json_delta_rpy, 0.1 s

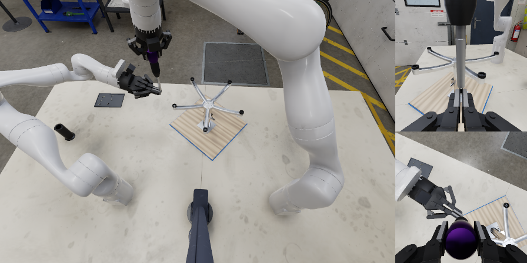R 444 188 1166, 30 16 -94, 43 -90 -2, 37. L 446 213 981, -16 -96 -21, -99 16 1, 2. Camera -93 4 1570, 51 3 -86, 6 -100 0

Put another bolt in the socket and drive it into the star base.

{"right": {"grip": 0.31}, "left": {"position": {"x": 0.4, "y": -1.0, "z": 1.2}, "grip": 0.00}}
